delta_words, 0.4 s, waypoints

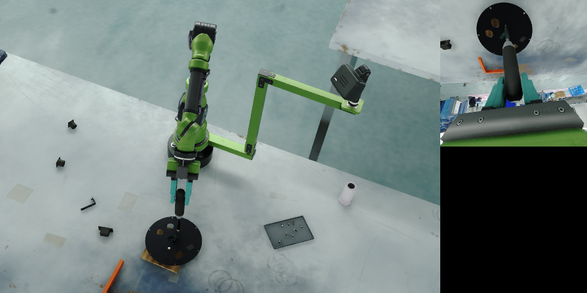R 0 1409 1016, -5 81 -59, 100 -1 -10, 33. Camera 2383, 6 75 66, 100 -9 0

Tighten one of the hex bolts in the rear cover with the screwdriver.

R left 2 up 1 near 1 tipright 1 close 32
